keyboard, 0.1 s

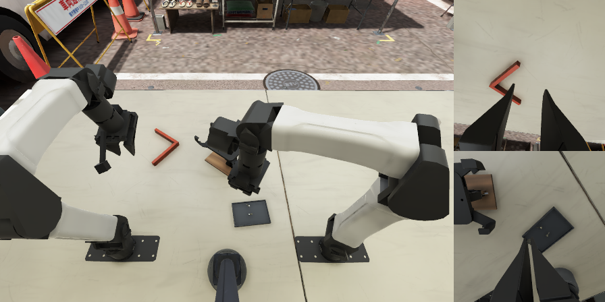R 76 496 314, 0 100 6, 88 3 -48, 6. L -302 480 373, 1 97 25, -100 1 0, 40. Camera 639, 0 78 62, 100 0 0

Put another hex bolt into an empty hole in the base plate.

R> a7 r14 w14 i5 q1 l1 x6
